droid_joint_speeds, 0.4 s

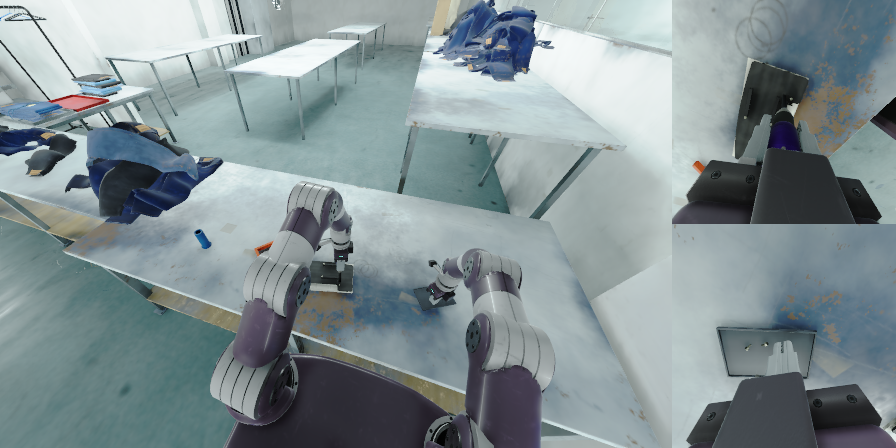R joints 4 67 20 62 0 31 134, 537 -223 37, 0 0 -100, -67 74 0, 2. L joints -3 49 10 89 0 32 -67, 510 166 158, 0 0 -100, -94 -35 0, 37. Torso joints 776. Base. Camera 22 25 894, 67 22 -71, 31 -95 0

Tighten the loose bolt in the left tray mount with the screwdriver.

[0.00, 0.01, -0.01, -0.01, 0.00, 0.01, 0.00, 1.00, 0.00, 0.04, 0.01, -0.03, 0.00, -0.01, 0.00, 1.00, 0.000, 0.000, 0.000, 0.000]
